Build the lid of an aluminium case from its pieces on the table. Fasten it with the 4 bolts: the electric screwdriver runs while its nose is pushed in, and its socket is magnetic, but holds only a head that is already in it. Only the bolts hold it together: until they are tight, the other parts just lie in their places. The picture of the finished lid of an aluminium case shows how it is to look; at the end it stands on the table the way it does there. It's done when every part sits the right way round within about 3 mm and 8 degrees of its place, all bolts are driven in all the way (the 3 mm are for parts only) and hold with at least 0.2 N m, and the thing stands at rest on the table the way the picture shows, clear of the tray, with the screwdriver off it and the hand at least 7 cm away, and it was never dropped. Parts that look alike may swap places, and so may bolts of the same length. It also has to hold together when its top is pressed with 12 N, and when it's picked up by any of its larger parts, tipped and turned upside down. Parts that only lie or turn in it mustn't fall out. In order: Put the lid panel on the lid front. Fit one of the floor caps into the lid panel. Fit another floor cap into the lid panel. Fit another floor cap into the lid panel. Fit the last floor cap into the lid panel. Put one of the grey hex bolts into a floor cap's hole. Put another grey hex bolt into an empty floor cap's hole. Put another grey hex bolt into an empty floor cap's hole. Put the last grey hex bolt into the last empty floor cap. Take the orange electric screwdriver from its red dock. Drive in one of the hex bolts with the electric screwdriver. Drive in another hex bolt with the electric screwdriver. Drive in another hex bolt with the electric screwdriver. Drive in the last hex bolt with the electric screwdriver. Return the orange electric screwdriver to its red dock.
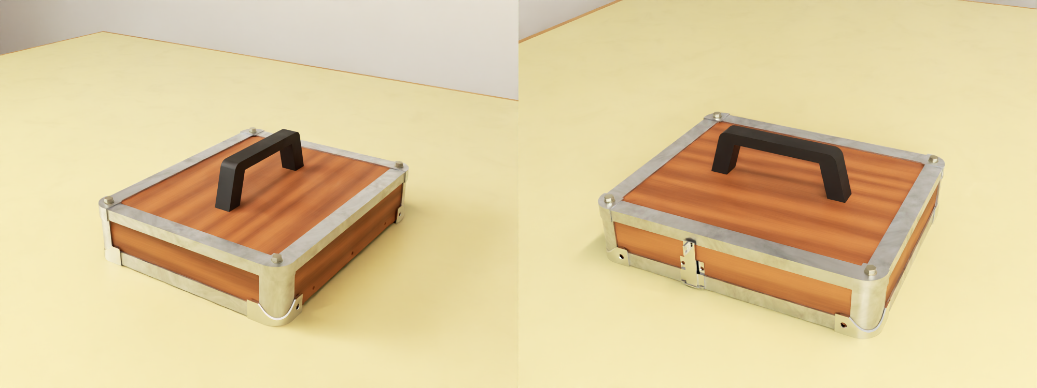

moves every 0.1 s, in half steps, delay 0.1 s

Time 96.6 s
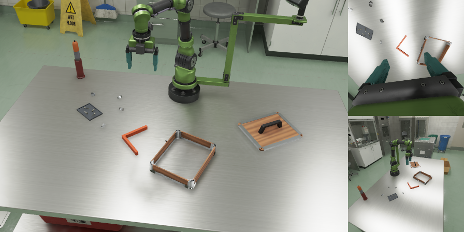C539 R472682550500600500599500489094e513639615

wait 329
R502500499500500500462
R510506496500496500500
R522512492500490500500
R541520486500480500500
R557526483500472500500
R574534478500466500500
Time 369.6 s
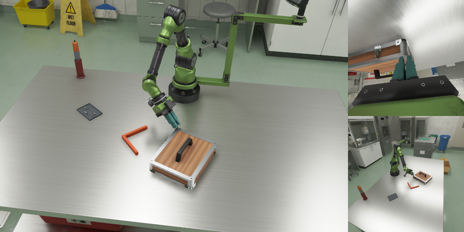C539 R510753541556574462558499582008e504645597

R502502499
R502502499
R502502499
R502502499
R502502499
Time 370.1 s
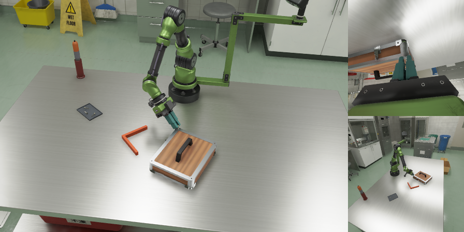C539 R510754541556574462558498582008e504646596

R502502499
R503502497
R503502497
hold
R502502499
hold
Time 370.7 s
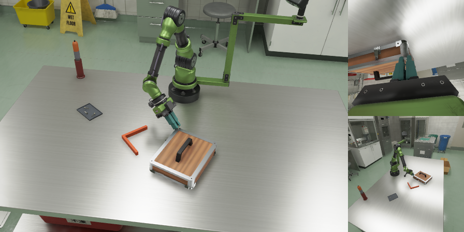C539 R510754541555574462558498582008e504646596

hold
hold
R500502500
hold
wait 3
Re484500512
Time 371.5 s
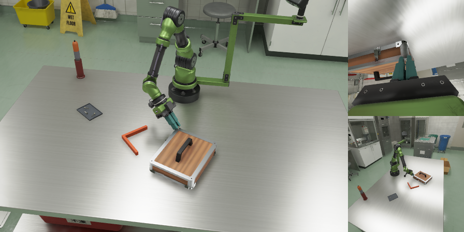C539 R510755541556574462558499582008e504646596

hold
hold
hold
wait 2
R500500500500500500514
R500500500500500500507
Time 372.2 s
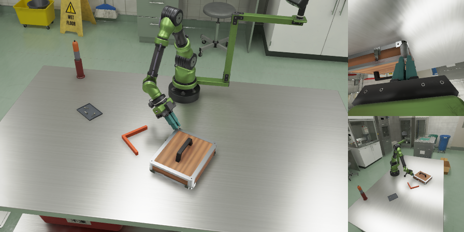C539 R510755541556574462558499582008e502646597

hold
hold
hold
hold
hold
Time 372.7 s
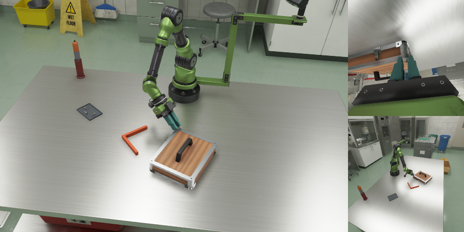C539 R510755541556574462558499582015e502646597

hold
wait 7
R500496500
R497492503
R494486502500500500515
R493482504
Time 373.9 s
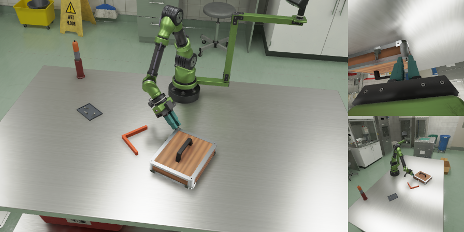C539 R510753541556574462558498582015e502646598

R494482505
R494486505
R495492504
R498496501
R500498500
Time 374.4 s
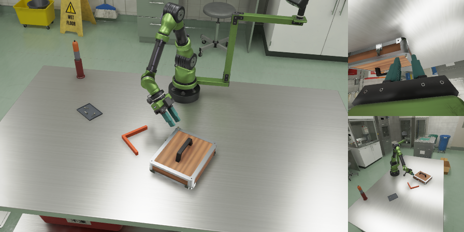C539 R508750542555574462558499582030e503644601

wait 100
R499500498500500500512
R494500500503506497500
R490500501507512496500
R483502502513522497500
R476502503517532496500
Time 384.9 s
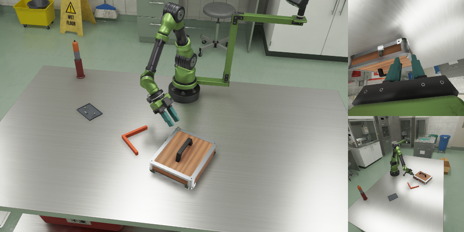C539 R507750542554574461563494577036e503644601

R469504503522540492500
R463506503522546489500
R462508502522548489500
R462506502522548489500
R460506503521550487500
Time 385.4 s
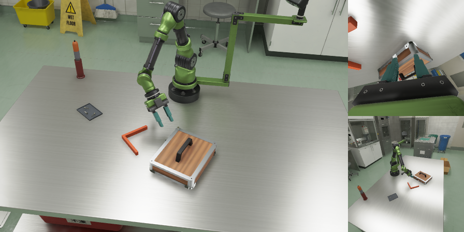C539 R497751543544578457587475543042e504644602

R460506503518550487500
R460506503518550487500
R461504504517550486500
R461504504514552485500
R459506504514552485500
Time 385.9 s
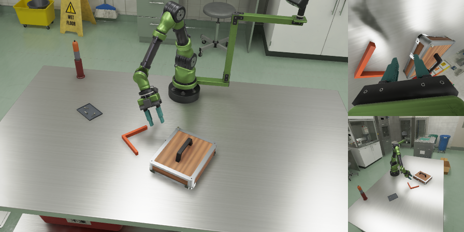C539 R486752544533581452591460494042e504644602

R459504504512552484500
R460504506510552484500
R458506507510550484500
R457506508507550483500
R456506507506552482500
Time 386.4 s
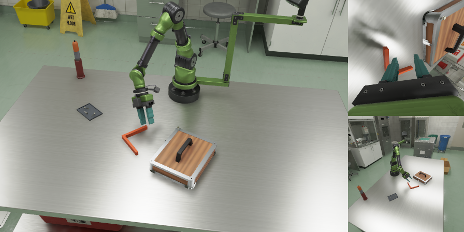C539 R475754546520582447569450448042e503644601

R455508510506552482500
R455506510503552482500
R455504512500552482500
R455504512500550482500
R455504512499550480500
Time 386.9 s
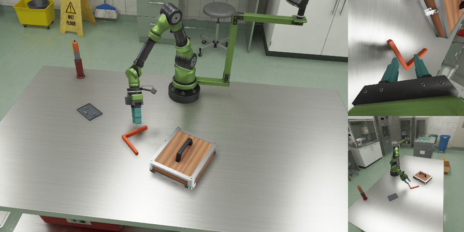C539 R463755548507581442527443422042e501645600

R455504512497550479500
R455506512496550480500
R454506514494550478500
R455504515493550477500
R453504517492550478500
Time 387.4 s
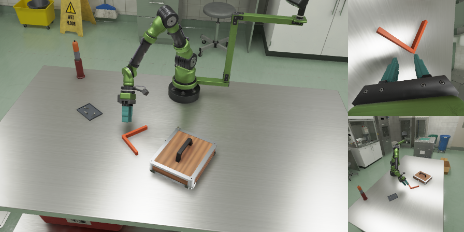C539 R450757552495579439476440424042e497647598

R453504519490548479500
R453504519487548476500
R452506521486548475500
R452506523486546475500
R453506525485546476500
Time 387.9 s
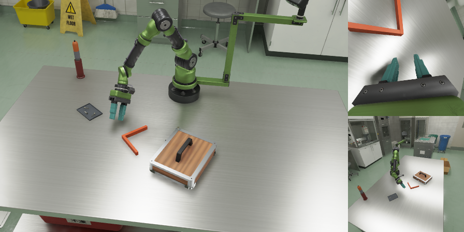C539 R437758557484575435433444452042e491650596

R452504523483546478500
R450504525482546476500
R453506528481544475500
R454506529479544473500
R454504529478542474500
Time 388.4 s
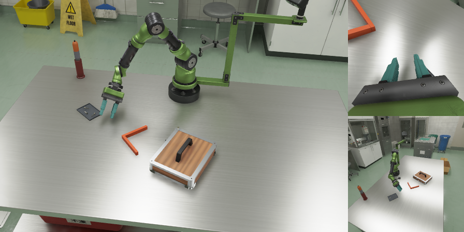C539 R424760565472568433409459496042e483655595

R455504531478542474500
R455506531475542474500
R457506532475540474500
R462506530476534476500
R468502528480528480500
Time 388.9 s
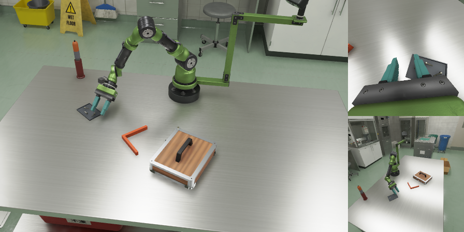C539 R412761573462561431409486538042e474660598

R477502520485520486500
R485502513491514492500
R492502507495506497500
R497500503499502498500
hold
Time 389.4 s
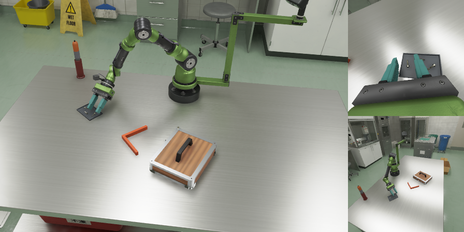C539 R407762577458558430414500551042e470663600

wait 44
R500500500500500500473
hold
R500502500
hold
hold
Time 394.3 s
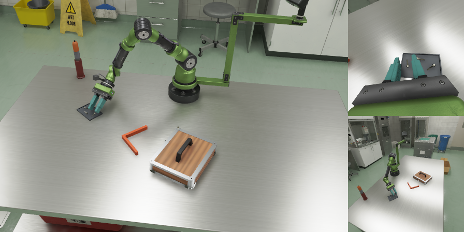C539 R407762577458558430414500552024e470663600

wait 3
R498502501
R497506500
R499506498
R500506500
R500508500500498500500
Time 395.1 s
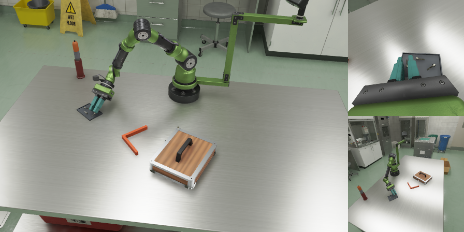C539 R407763577458558430414500552015e469664599

R500510500
R498512501
R498510501
R500508500
R500506500
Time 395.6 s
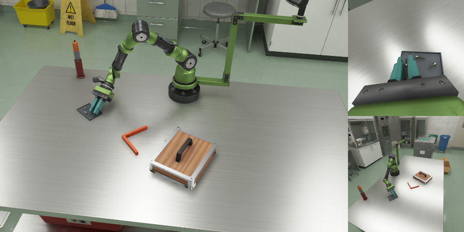C539 R407765577458558430414500551015e467666599

R500504500
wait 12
R500502500500500500485
hold
hold
hold
hold
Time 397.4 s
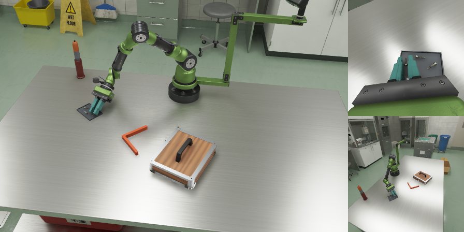C539 R407766577458557430414500551015e467667599

hold
hold
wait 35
R502498499
R503490497
R506476489504494505500
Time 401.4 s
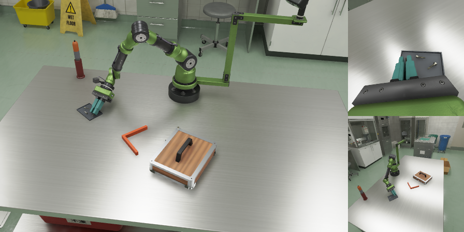C539 R407766577458558430414500551008e467666599

R513466478509488511500
R523456462516482518500
R532448451520476523500
R537446442524470527500
R541450435526466530500
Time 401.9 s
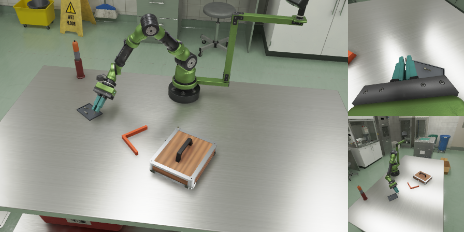C539 R413754568461561431408481535008e478657598

R542456432526464530500
R545462432526462530500
R547468432526462530500
R549476434525462529500
R550484435523460530500
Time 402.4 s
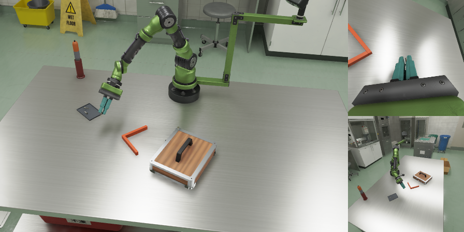C539 R425744549466567434414450494008e495648598

R553492436523458530500
R553498436523458530500
R554502434522458529500
R557502435521458527500
R558500436521458527500
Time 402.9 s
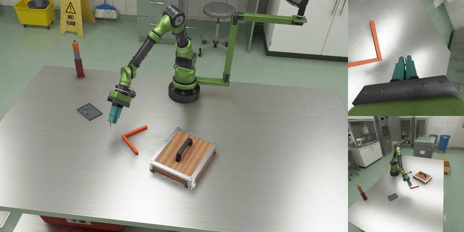C539 R440742532472572437441435452008e503646596

R561498436521458527500
R561498436519456528500
R563500438519456528500
R562500441519456525500
R564498439517454525500
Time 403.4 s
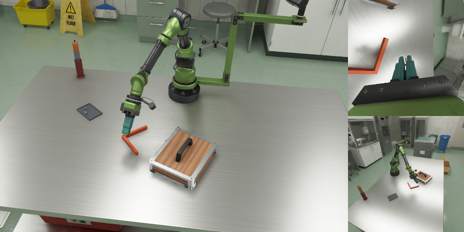C539 R457742514477577441486437423008e510647591

R567500437517454525500
R570500437517454525500
R572498440515452524500
R575500443514452522500
R578502446514454522500
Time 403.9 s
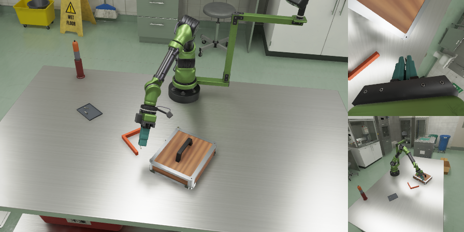C539 R476742497484582445535452419008e519651584

R579506447513454524500
R580510446511452522500
R585512445511452522500
R585510448510452521500e538532470
R586508452509454519500
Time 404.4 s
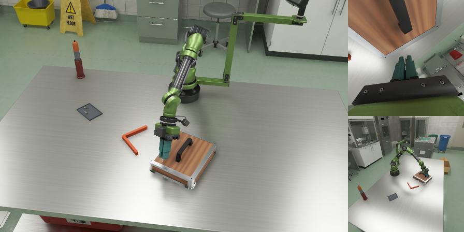C539 R498744482490585449576473440008e529657576

R584508456509454519500
R581510462509458516500
R572512467506462513500
R557514474504472510500
R541514483504480507500
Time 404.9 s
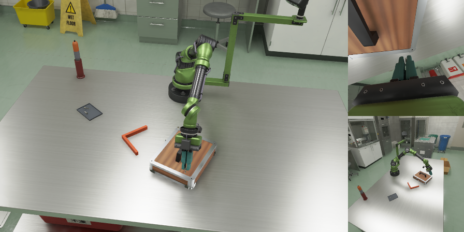C539 R519747472496588453596490474008e536665569

R522512492501488504500
R509510495
R502508499
hold
hold
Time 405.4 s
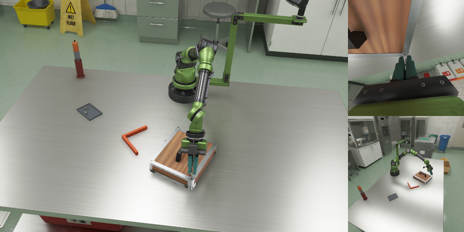C539 R524750470497588453598493481008e538668567

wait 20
R500502500
R498506501
R498510501
R498512501
R500510500
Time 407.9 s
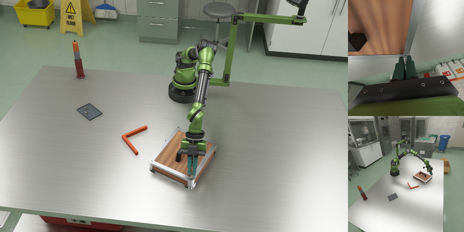C539 R523751470497588453598493480008e538668567

R500510500
R500508500
hold
R500506503503500500500
hold
R501504504
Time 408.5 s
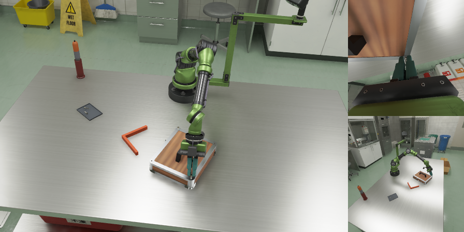C539 R523753470497588453598493480008e537669566

hold
R501504504
hold
R501504504
hold
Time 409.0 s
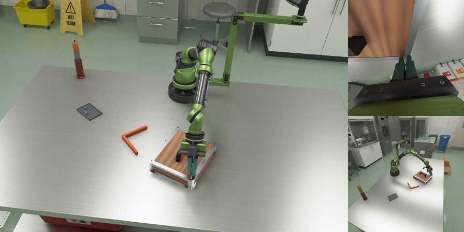C539 R523753471496588453598493480008e538669567

hold
hold
hold
R500504500
hold
hold
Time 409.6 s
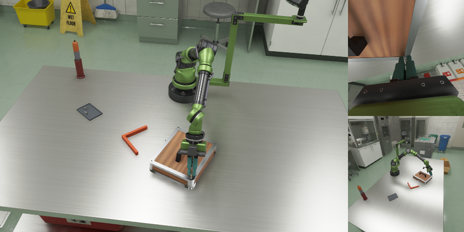C539 R523753471496588453598493480008e538669567

hold
hold
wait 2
Re467492499
hold
hold
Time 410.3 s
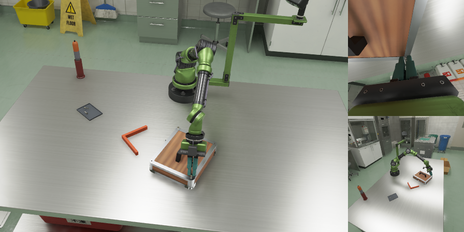C539 R523753471496588453598494480008e535668567

hold
hold
hold
hold
hold
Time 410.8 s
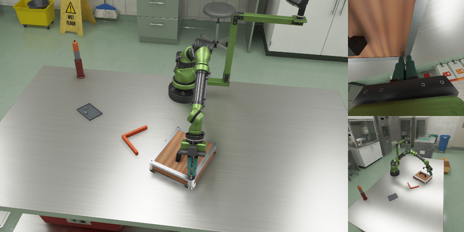C539 R523753471497588453598493480008e534667567

R498504501
hold
hold
R500504503
R501502502
hold
R503504500
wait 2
R503502503
R501502504
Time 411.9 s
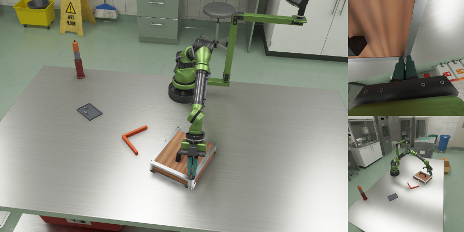C539 R524753471496588453598494480008e534667567

hold
R498504501
hold
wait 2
R500504500
hold
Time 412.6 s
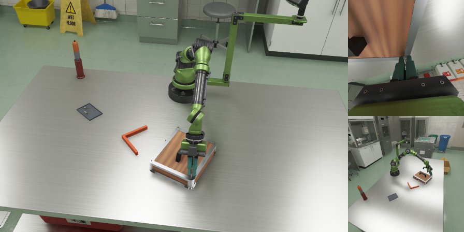C539 R524753471497588453598493481008e534667567

hold
hold
hold
Re482494500
hold
hold
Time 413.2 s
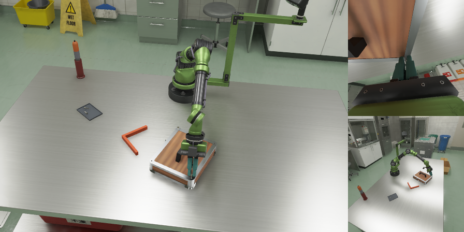C539 R524753471496589454598494480008e532667566

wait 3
R500502503
hold
R501504504
hold
R500506503
